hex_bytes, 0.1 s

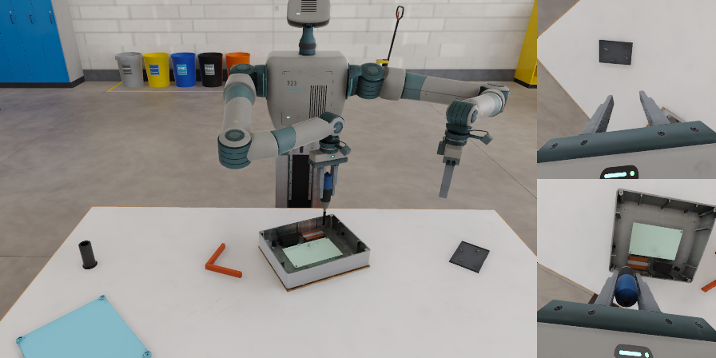R 201 705 1257, 0 100 -1, -92 -1 -38, 37. L 574 638 1158, 0 100 0, -43 0 -90, 60. Base. Camera 896, 0 46 89, 100 1 0

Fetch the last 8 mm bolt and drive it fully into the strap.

8087FD81E800800800FFF80080080080080080087B800800800
